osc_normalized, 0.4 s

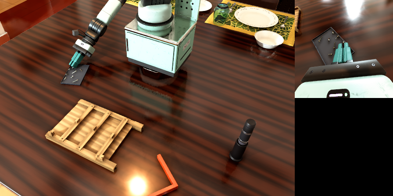R 214 -368 21, 82 -15 -55, -18 -98 0, 6. Camera 919 451 813, -61 -34 -71, -49 87 0

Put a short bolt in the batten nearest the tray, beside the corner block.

[0.018, 0.013, 0.095, 0.003, 0.007, 0.007, 1.00]
